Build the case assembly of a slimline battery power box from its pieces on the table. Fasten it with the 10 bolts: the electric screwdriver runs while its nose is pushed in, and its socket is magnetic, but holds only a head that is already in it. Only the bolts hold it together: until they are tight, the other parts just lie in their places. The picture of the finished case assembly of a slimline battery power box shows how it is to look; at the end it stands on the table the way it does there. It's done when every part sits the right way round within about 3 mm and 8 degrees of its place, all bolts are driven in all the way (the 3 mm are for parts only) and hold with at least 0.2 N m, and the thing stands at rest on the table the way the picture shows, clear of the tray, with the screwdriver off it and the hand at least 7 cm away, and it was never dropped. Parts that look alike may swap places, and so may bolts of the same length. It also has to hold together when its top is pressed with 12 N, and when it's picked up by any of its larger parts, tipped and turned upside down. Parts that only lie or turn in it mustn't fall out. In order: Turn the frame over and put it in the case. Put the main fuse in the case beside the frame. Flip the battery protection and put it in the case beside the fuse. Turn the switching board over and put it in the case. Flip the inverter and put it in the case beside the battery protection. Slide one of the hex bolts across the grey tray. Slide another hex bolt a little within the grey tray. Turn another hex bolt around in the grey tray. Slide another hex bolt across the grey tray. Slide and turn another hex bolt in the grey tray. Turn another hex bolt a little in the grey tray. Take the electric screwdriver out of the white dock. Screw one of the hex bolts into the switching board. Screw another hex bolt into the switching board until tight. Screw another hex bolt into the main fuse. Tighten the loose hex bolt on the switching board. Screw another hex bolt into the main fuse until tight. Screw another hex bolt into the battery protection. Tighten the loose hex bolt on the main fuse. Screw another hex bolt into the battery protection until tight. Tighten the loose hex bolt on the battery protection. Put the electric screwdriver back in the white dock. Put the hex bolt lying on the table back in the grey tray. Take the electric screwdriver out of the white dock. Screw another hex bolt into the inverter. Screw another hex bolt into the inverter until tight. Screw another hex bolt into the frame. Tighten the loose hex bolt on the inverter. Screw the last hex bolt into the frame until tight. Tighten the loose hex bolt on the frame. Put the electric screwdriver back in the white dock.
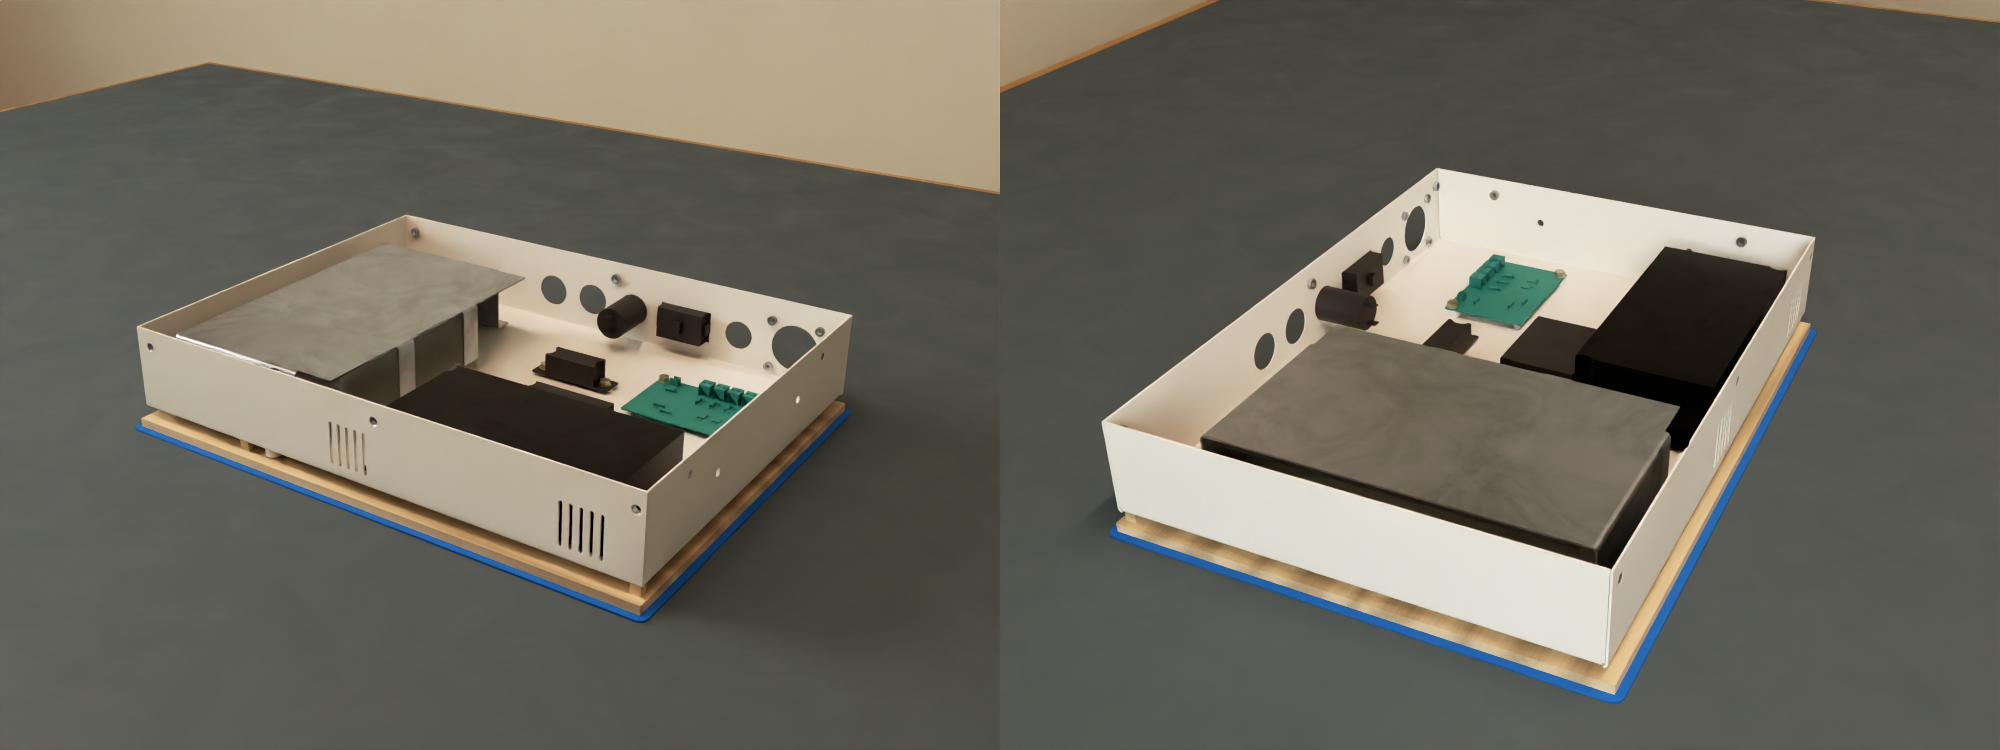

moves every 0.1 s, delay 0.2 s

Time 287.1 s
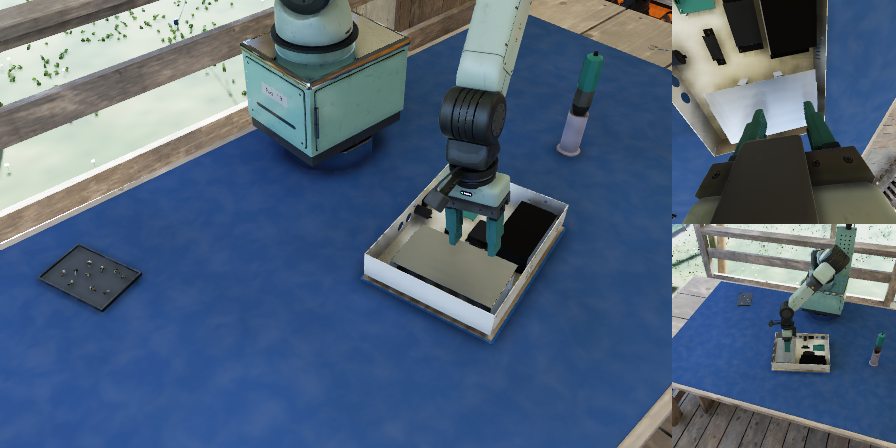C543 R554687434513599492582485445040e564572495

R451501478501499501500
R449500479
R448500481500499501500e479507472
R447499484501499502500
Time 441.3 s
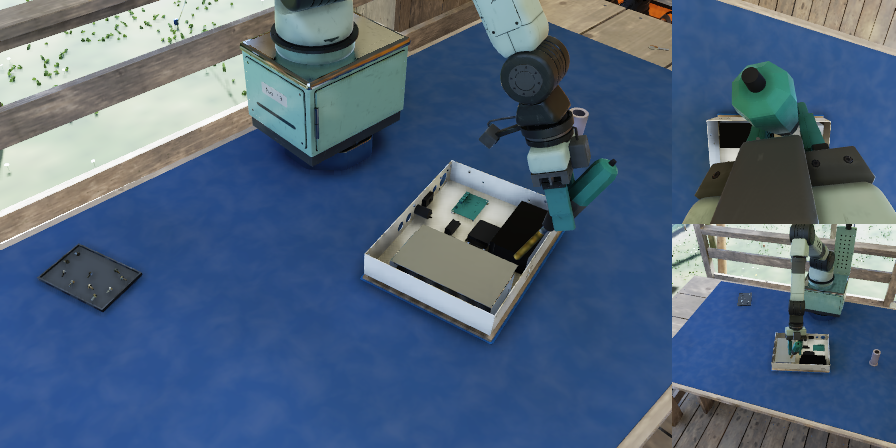C543 R585667426531592474459488410038e526552477

R451504468501503506500
R451502472501503506500
R448504474501503507500
R447506478501503507500
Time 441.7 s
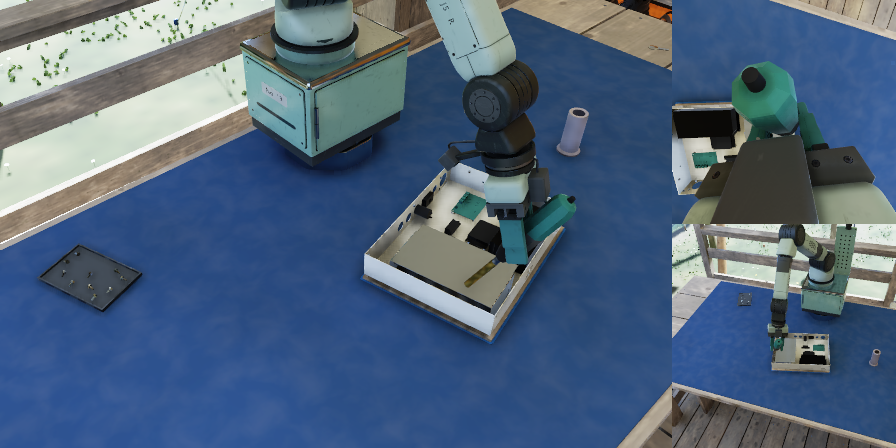C543 R564669412521595475456486411038e515555471

R446506481502503506500
R447505484502503506500
R445505486502503506500
R446505488501502506500
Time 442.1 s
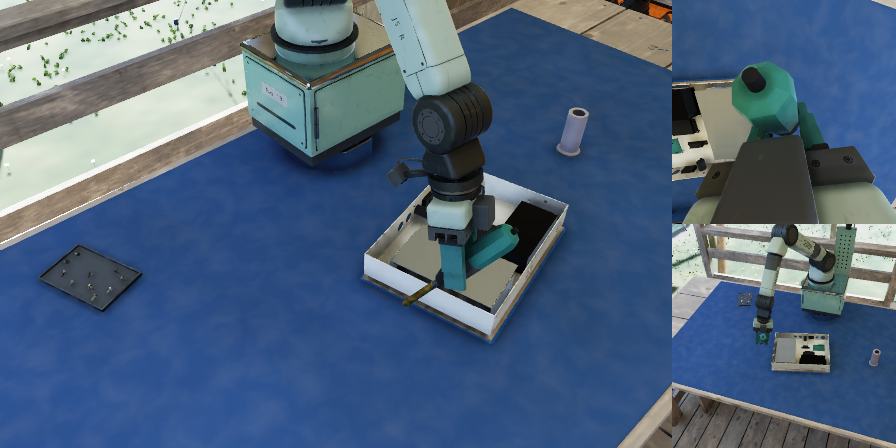C543 R541672404511597477454484413038e506557467

R443505490501502506500
R442506493502503507500e476504495
R444505496502503506500
R443504498502503506500
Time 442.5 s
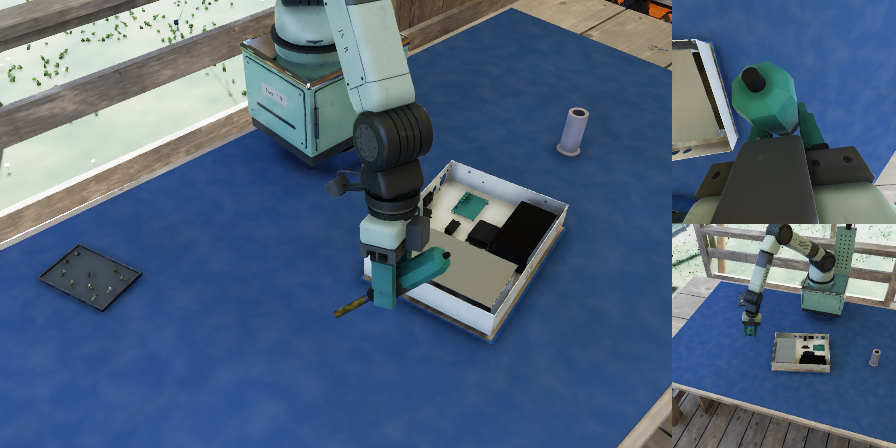C543 R517675400501598479452482414038e496558465

R443505502502503506500
R444505505502503506500
R443505508502503506500
R442505510502503506500
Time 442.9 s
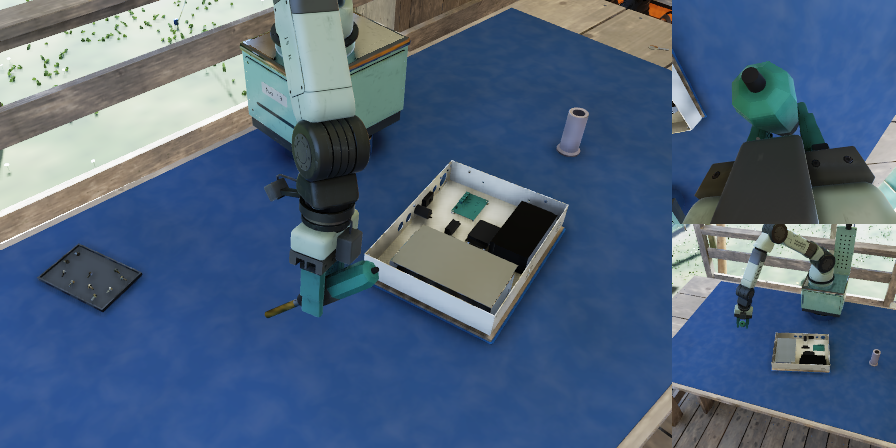C543 R493677400492598482450481415038e488559464

R443505513502503506500
R444506517503503507500
R448506520503502506500
R448507523503502506500
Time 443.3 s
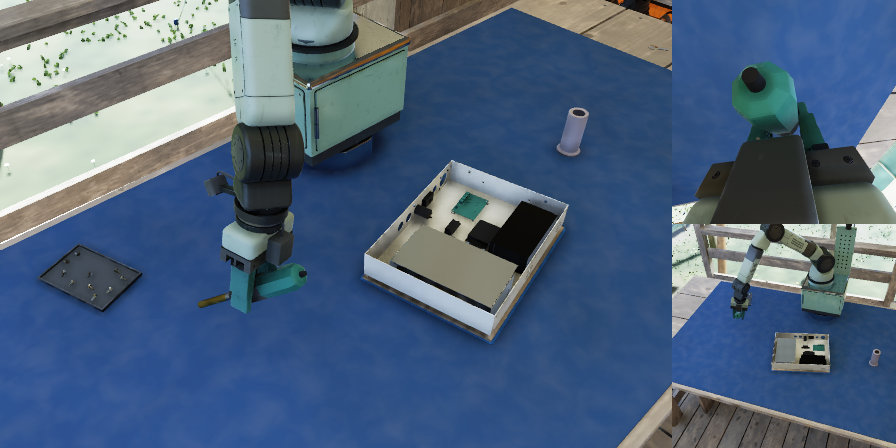C543 R469680405482597486449479417038e481559465

R450505526502503506500
R449505529502503506500
R450505531503503506500
R451506534503503506500
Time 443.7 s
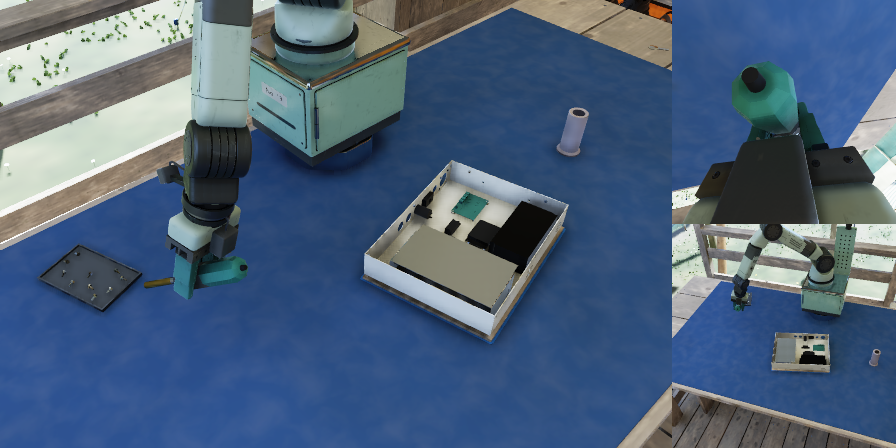C543 R447683416473596490447477418038e475559466

R456507535503503506500
R458509536503503506500
R462513534503503506500
R466517531503502506500
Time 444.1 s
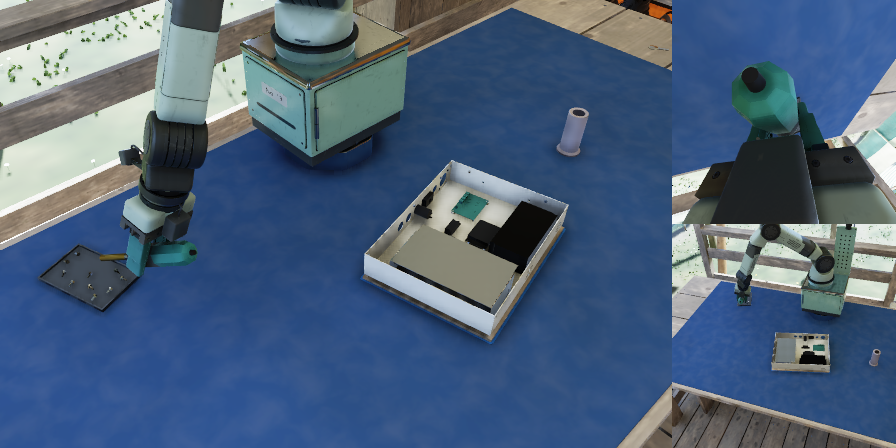C543 R427687431465593496446476419038e472561466

R476523522502502505500
R487527513502502503500
R495525506501501502500
R498518503
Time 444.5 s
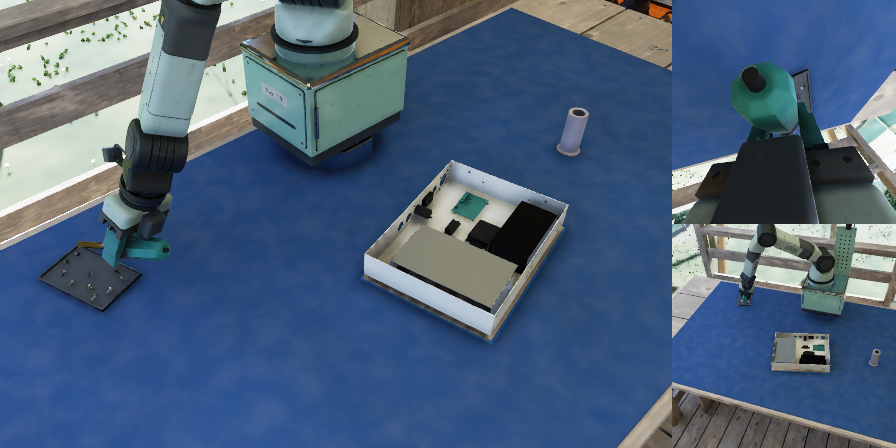C543 R416696441458591501445476420038e474571459

R500508500500500501500
hold
hold
hold
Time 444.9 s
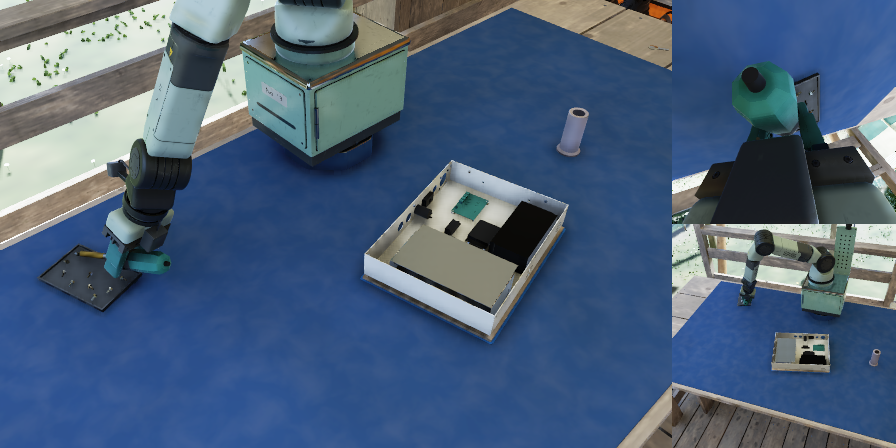C543 R416702442457590501445475420038e476576455

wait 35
R500500501
R498503502
R496505503
R496503502
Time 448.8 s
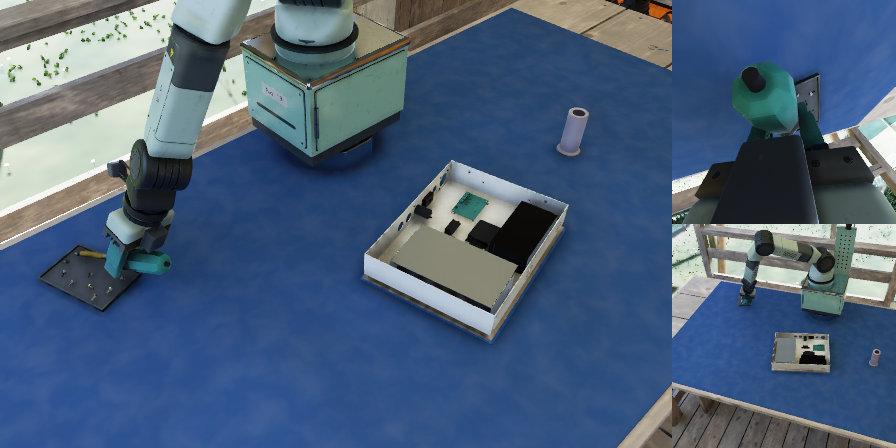C543 R416702442457590502445475420038e476577455

R496501502
R494500503
R493499504
R494499504
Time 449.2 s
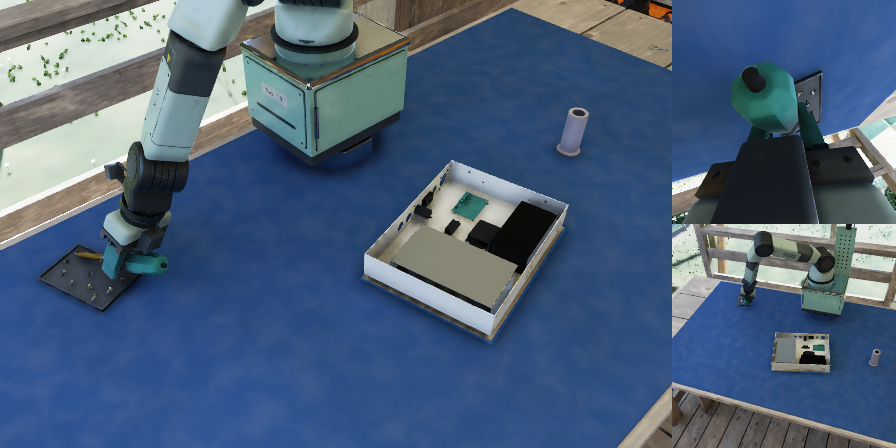C543 R413703443457590502445475420038e475578455

hold
R499499501
hold
R502498499
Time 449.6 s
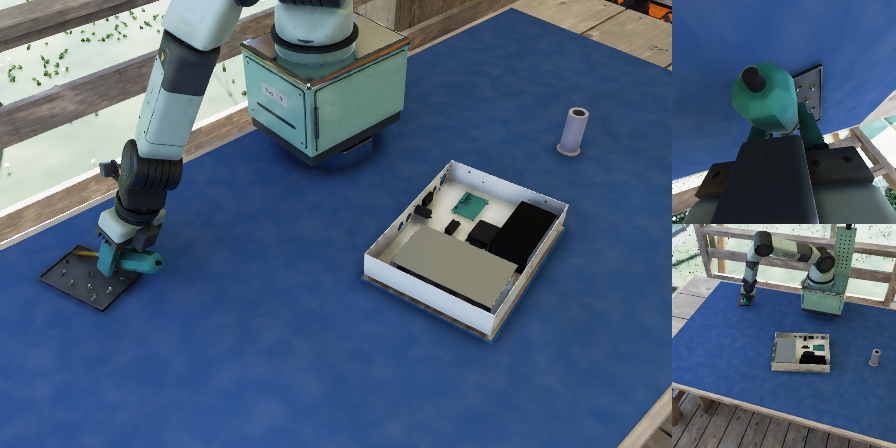C543 R412703444457590502445475420038e474578455

R504498498
R507496497
R509495496
R507495497
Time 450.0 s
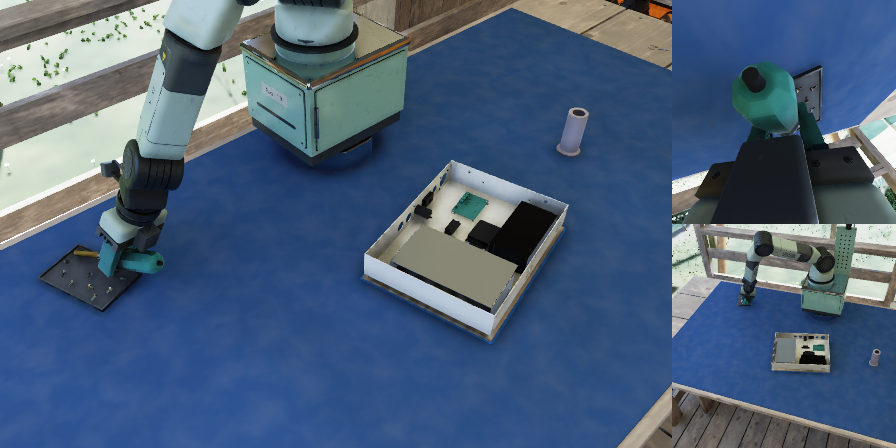C543 R413703444457590502445475420038e475578455

hold
hold
hold
hold
hold
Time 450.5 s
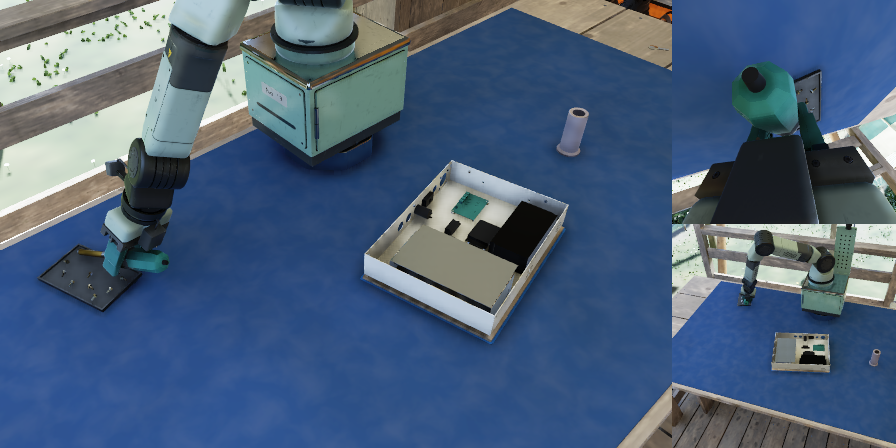C543 R415702443457590502445475420038e476577455

hold
hold
hold
hold
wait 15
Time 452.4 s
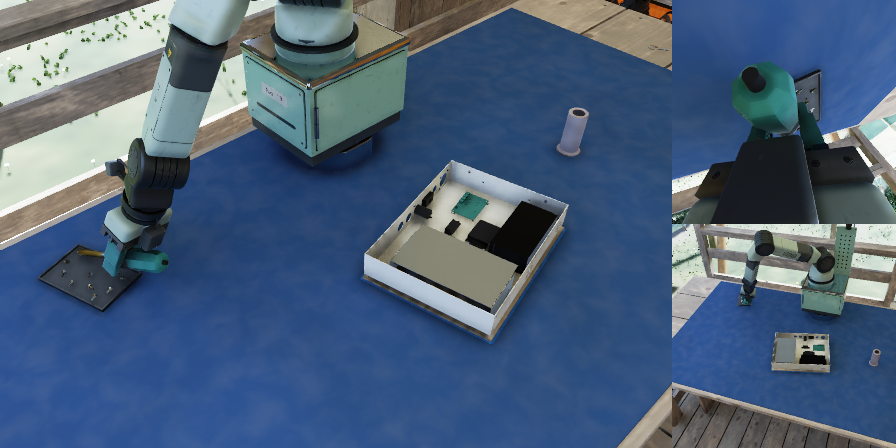C543 R415702443457590502445475420038e476577455

hold
hold
hold
hold
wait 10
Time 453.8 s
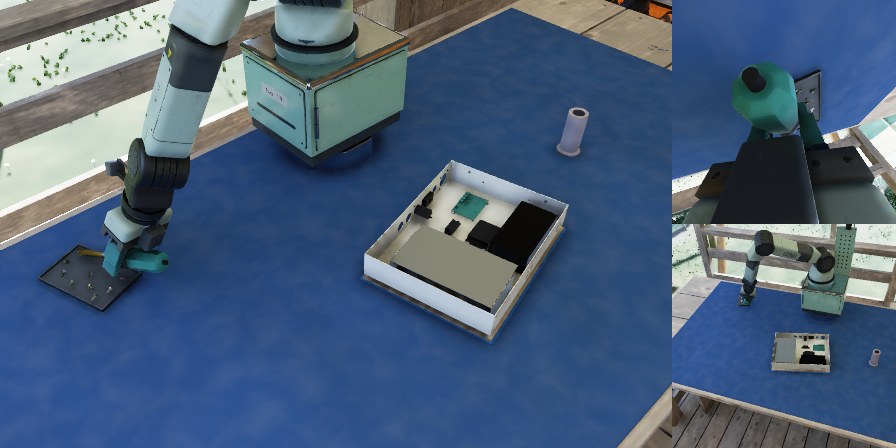C543 R415702443457590502445475420038e476577455

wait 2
R500498500
R503489499499498499500
R506478499499496497500
R511465498498494495500
R515456498497492493500
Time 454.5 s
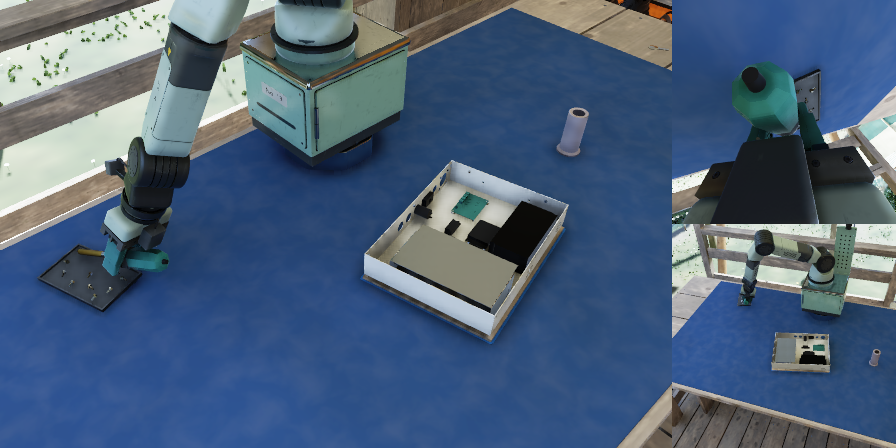C543 R415699442458591500446475419038e475572458

R526457493496489492500
R536465488496488491500
R547474484497487489500
R552483483498487489500
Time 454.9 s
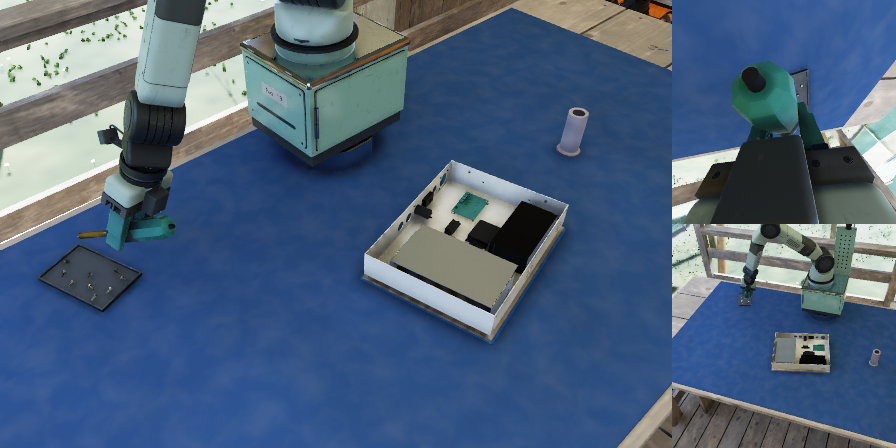C543 R424683440468594491455476414038e469553475

R554487482498487489500
R556489483498487489500
R556490487498488489500
R558490490499487489500
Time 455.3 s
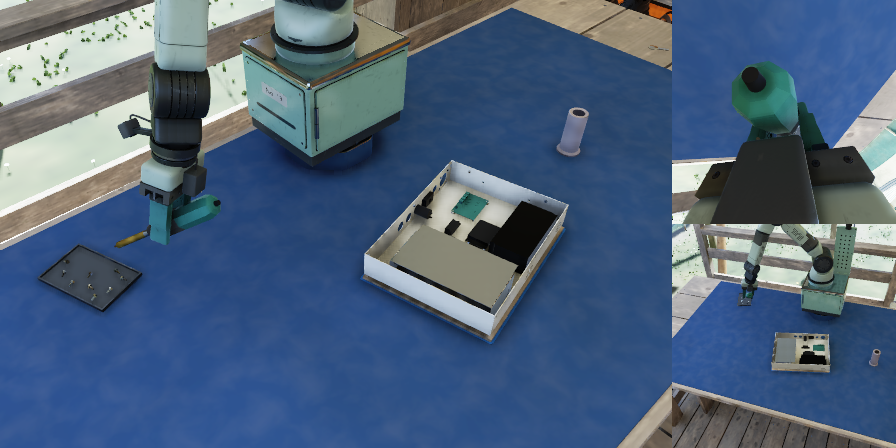C543 R446675433484597483469479407038e464547484

R558490494499487489500
R558491497500487488500
R559492500501487488500
R558492502501487489500
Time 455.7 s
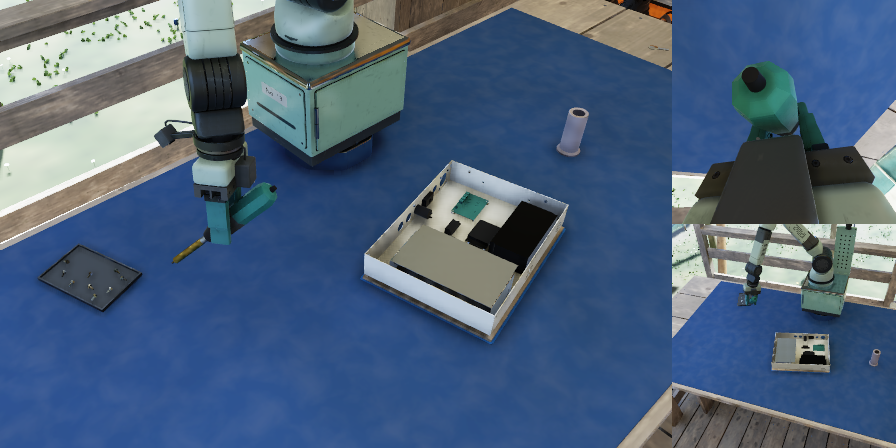C543 R470671430503598480484481403038e461547487

R559493505501487489500
R558494508502487489500
R557494512503487489500
R556493515504487489500
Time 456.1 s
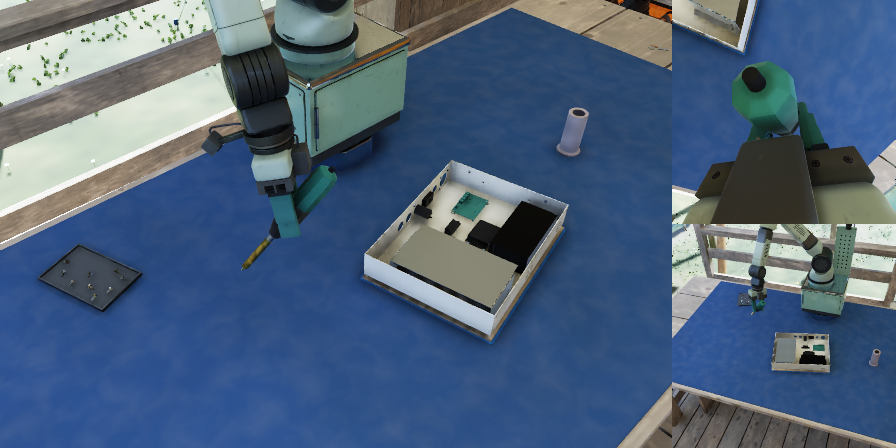C543 R494669431521596484500484401038e458549485

R553493520504487489500
R552493524504488489500
R550494527505488490500
R548495530506487490500
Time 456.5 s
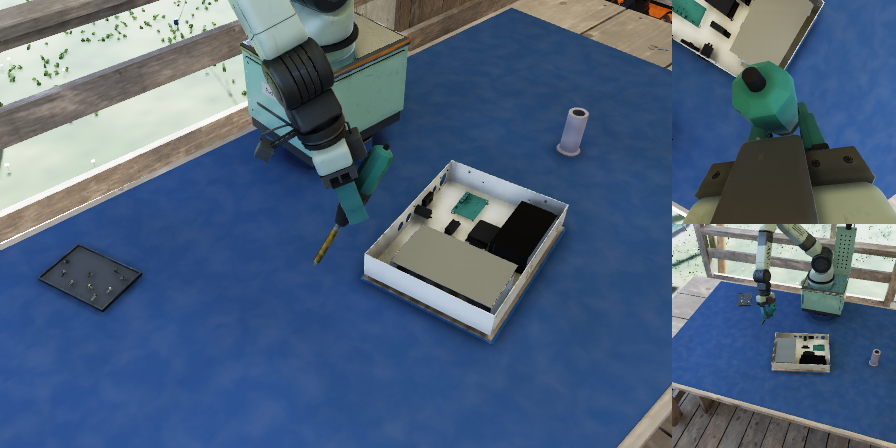C543 R517666438538592495517488402038e455554482

R546496532506487490500e494522482
R546496535506487490500
R542496537506487491500
R539496541507487491500
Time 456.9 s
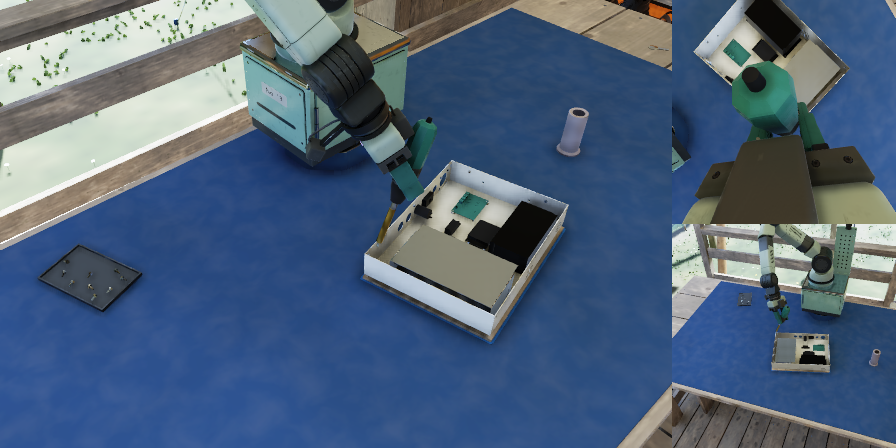C543 R538664451550586510533492406038e455561474

R536496545508487492500
R534497547508487492500
R527503544508487492500
R520511539508487493500
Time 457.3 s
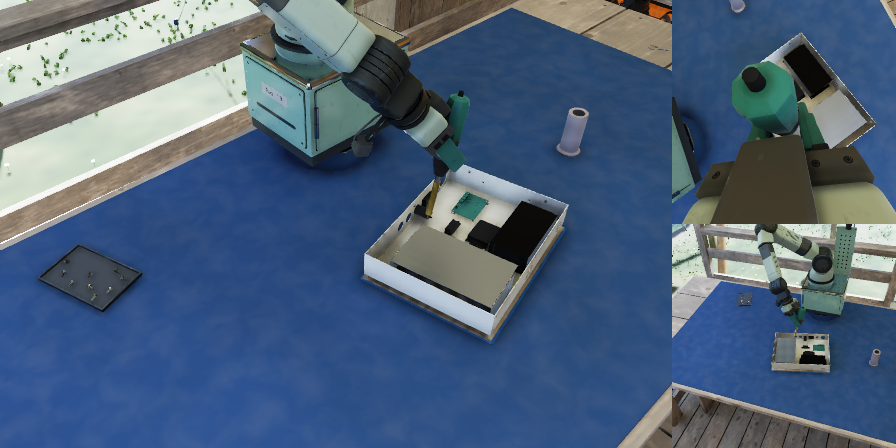C543 R554663469556578529550496414038e458570466

R512520526508489494500
R504527513506492496500
R500526504503496498500
R500520501501498499500
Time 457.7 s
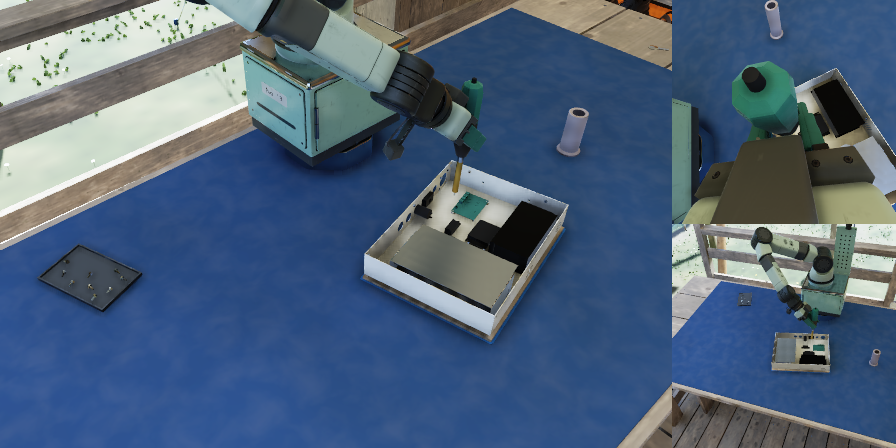C543 R562669483556568547564500423038e460586456

R500510499
R499503499
hold
hold
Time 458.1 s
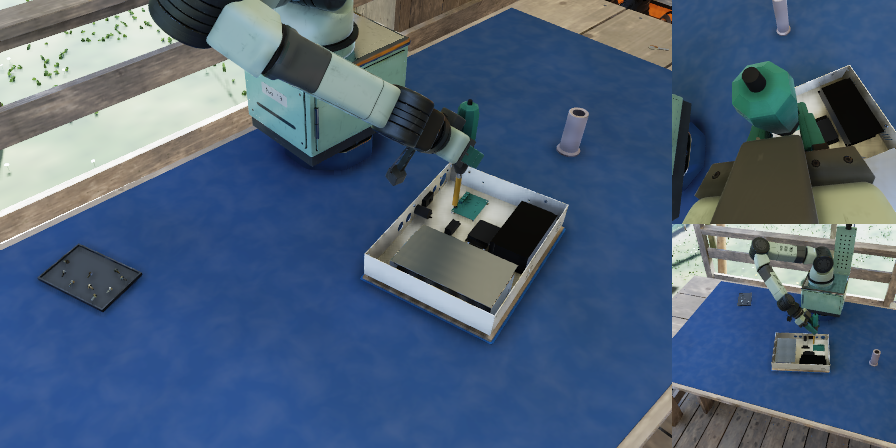C543 R562676483556566549566500425038e461592454

hold
R500499500501500500500
hold
hold
hold
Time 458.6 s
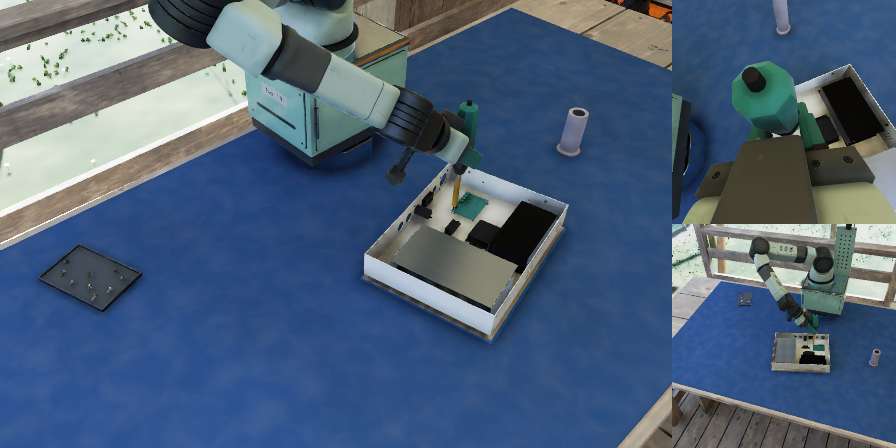C543 R561676483556566550566500425038e461592454

hold
hold
hold
hold
hold
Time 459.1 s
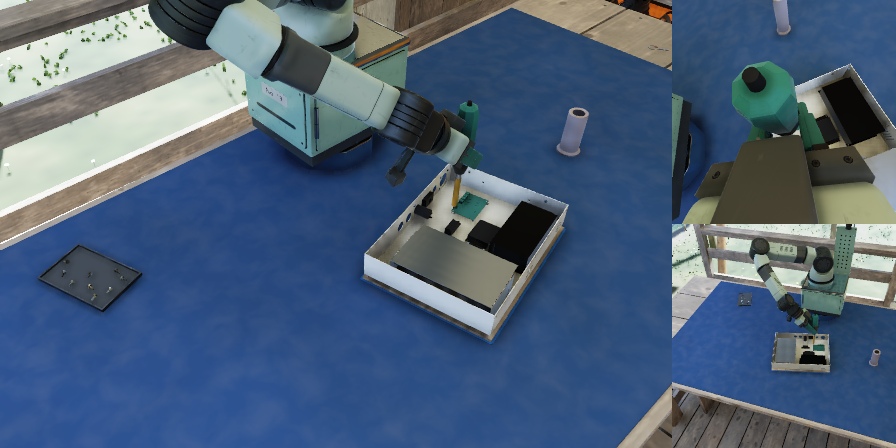C543 R561676483556566550566500425038e461592454

hold
hold
hold
hold
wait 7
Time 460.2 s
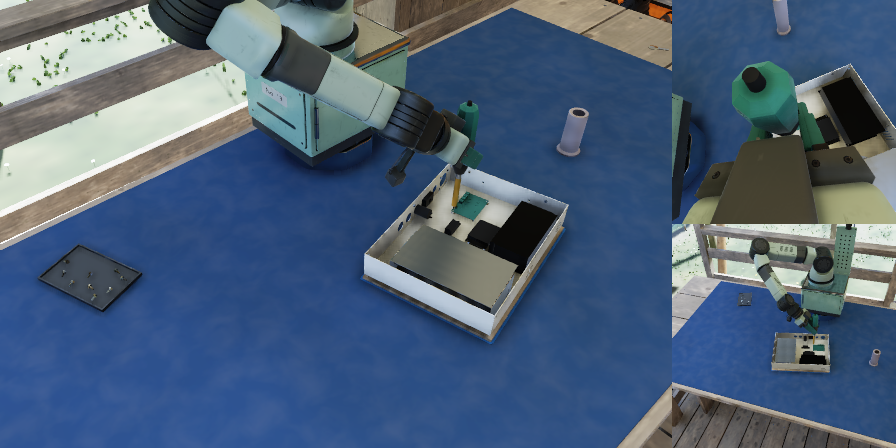C543 R561676483556566550566500425038e461592454

hold
hold
hold
hold
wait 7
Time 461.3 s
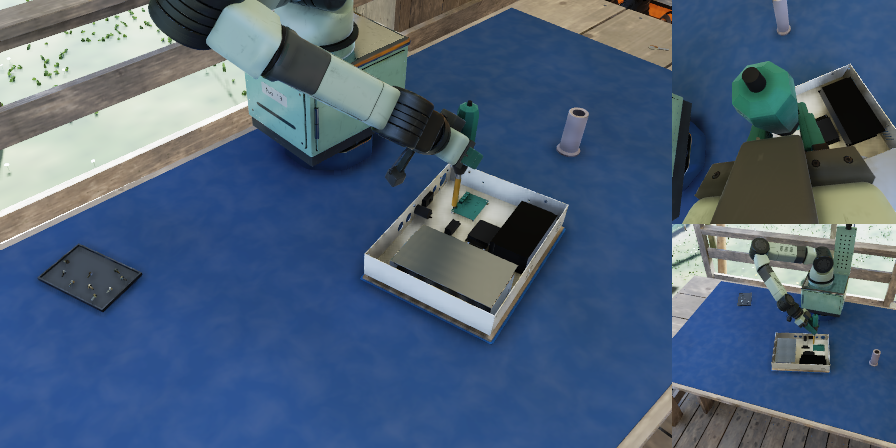C543 R561676483556566550566500425038e461592454

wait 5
R500500501
R500501502
hold
R499501501
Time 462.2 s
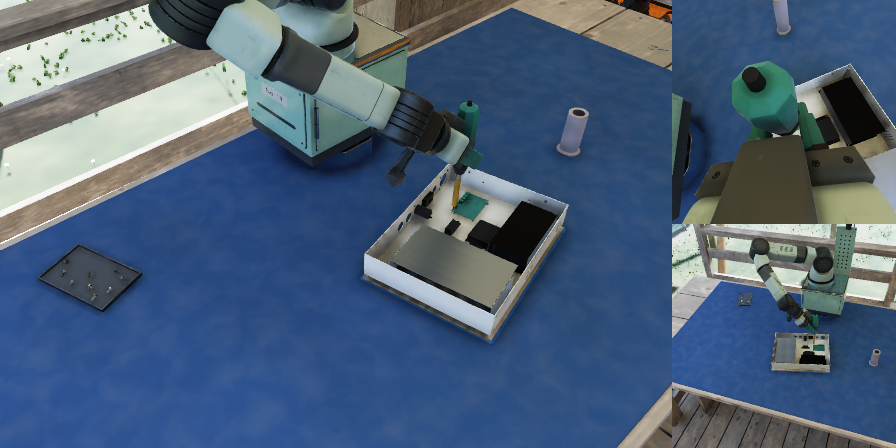C543 R561677484556566550566500425038e461592454

R499502500
R500503500
hold
hold
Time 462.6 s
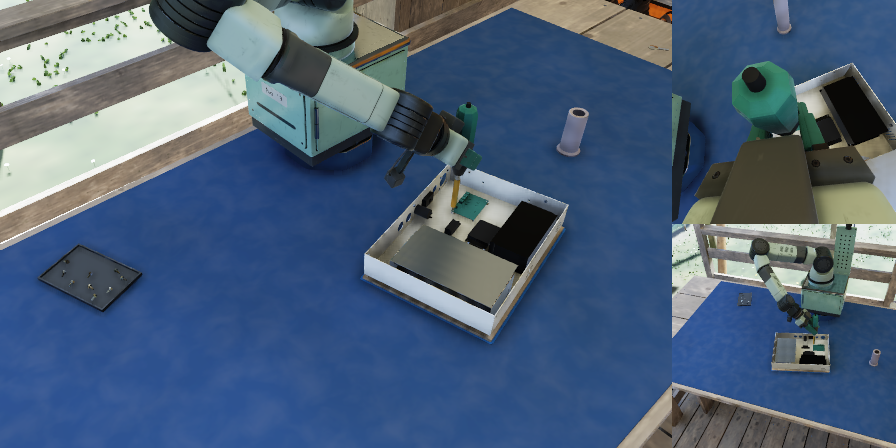C543 R561678484556566550566500425038e461593454

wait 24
R500499500
R500498500
R500497499
R499498498
R499500498
R500501499
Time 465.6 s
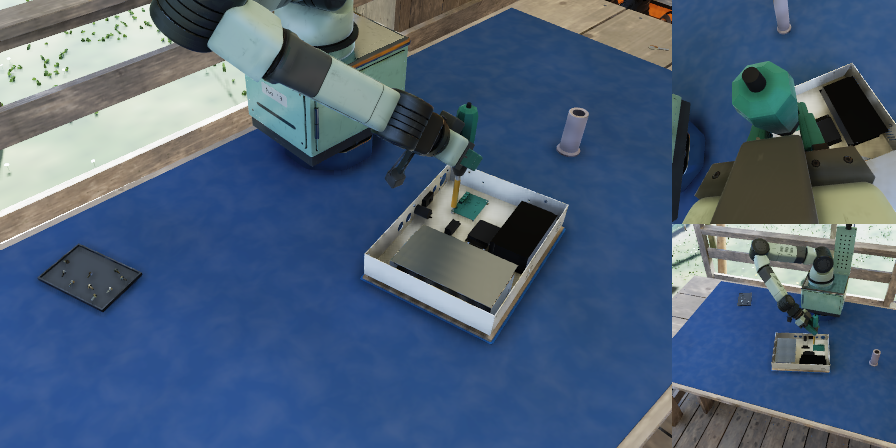C543 R561677484556566550566500425038e461593454

R500501500
R500501500
hold
hold
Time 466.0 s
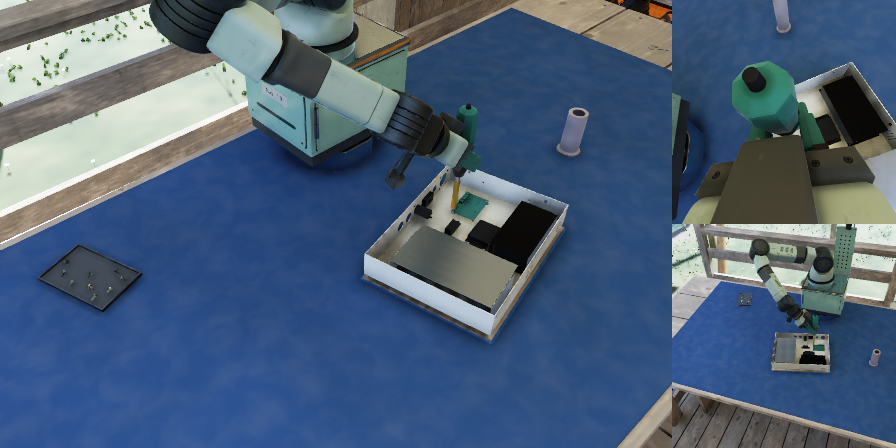C543 R561678483556566550566500425038e461593454

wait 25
R500499500
R500498500
hold
hold
hold
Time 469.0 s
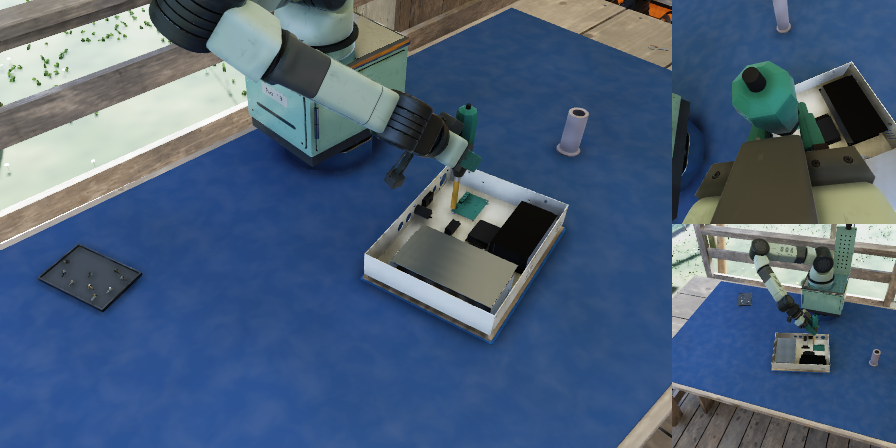C543 R561678483556566550566500425038e461593454

R500499500
R500500500
R500501500
hold
R500501500
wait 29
R500499500
R500498500
R500498500
R501498500
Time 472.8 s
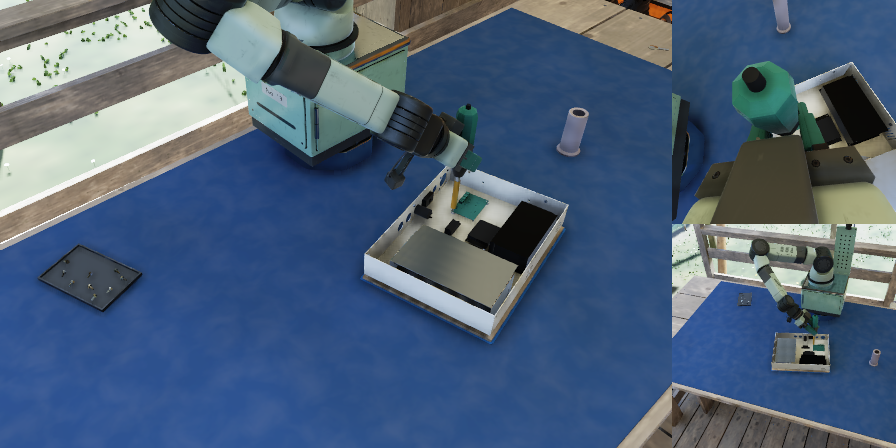C543 R561678483556566550566501425038e461593454

hold
hold
R500500500
R500502500
hold
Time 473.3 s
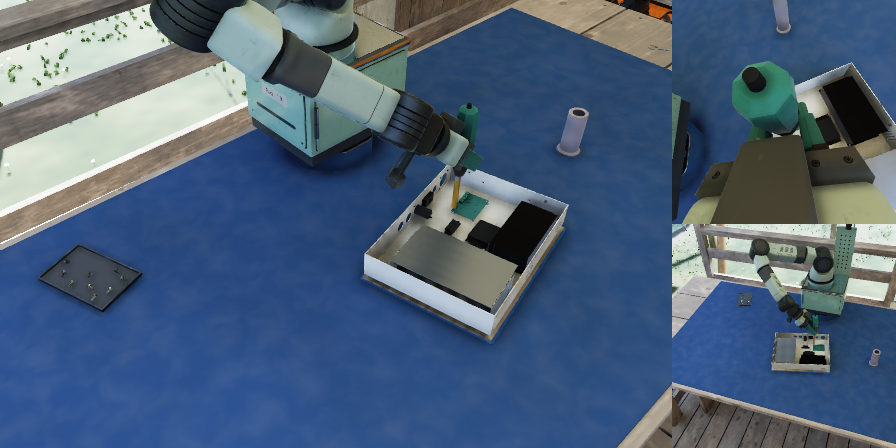C543 R561678483556566550566500425038e461593454

hold
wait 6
R500500499
hold
R499501500
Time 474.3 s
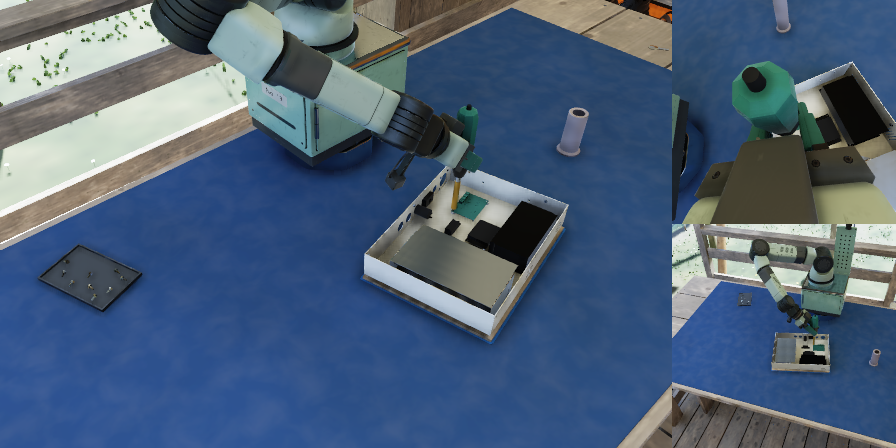C543 R562678483556566550566500425038e461593454

R500501500
R500501500
hold
hold
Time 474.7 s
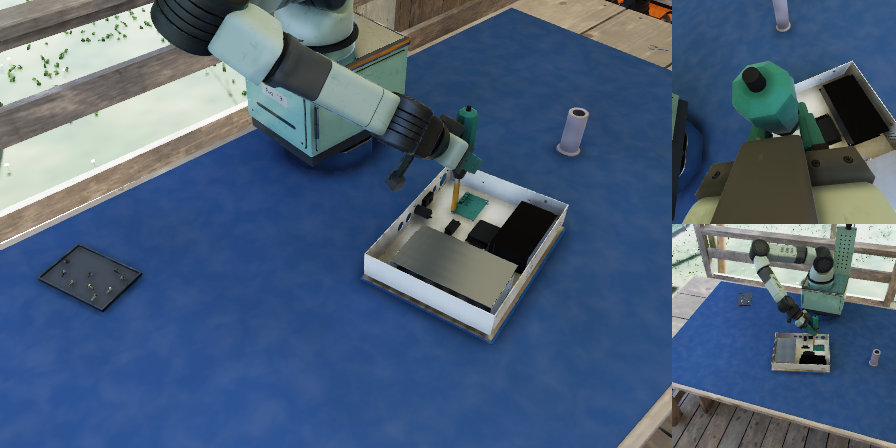C543 R562679483556566550566500425038e461594453

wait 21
R500501500
R500502500
R500503500
R500504500
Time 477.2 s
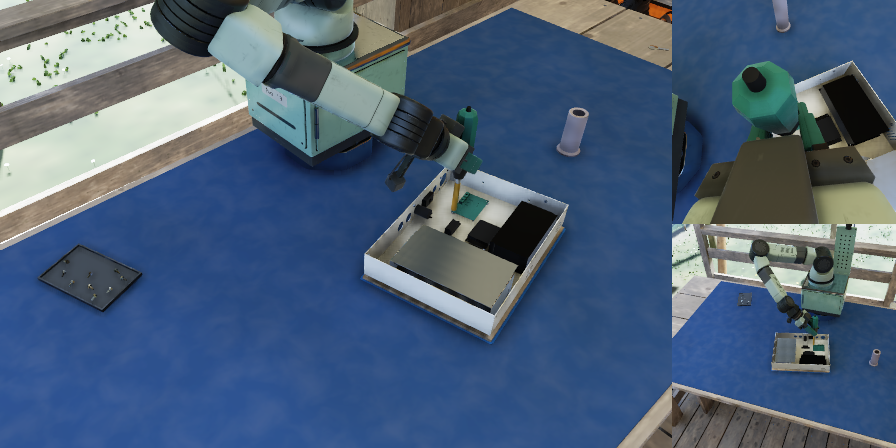C543 R561679483556566550566500425038e461594453

hold
hold
hold
hold
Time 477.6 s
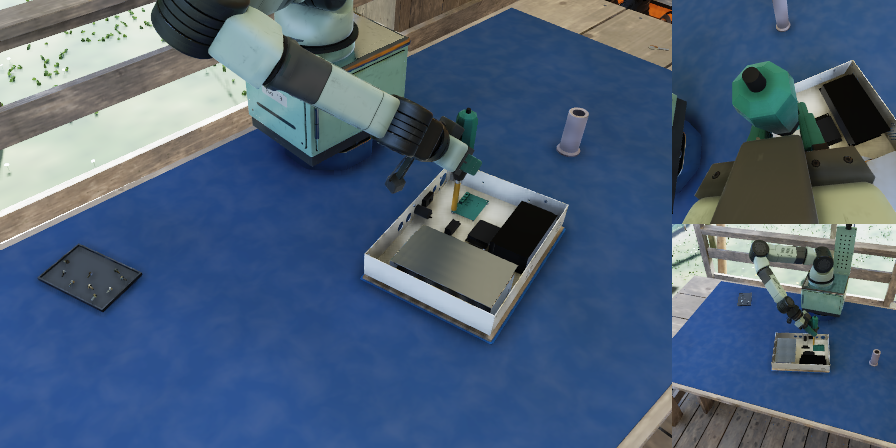C543 R561680483556566550566500425038e461595453

hold
hold
hold
hold
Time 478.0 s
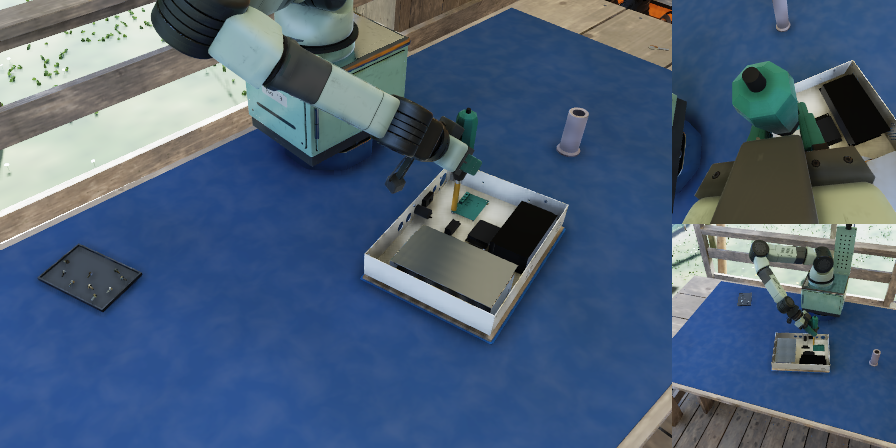C543 R562680483556566550566500425038e461595453

hold
hold
hold
hold
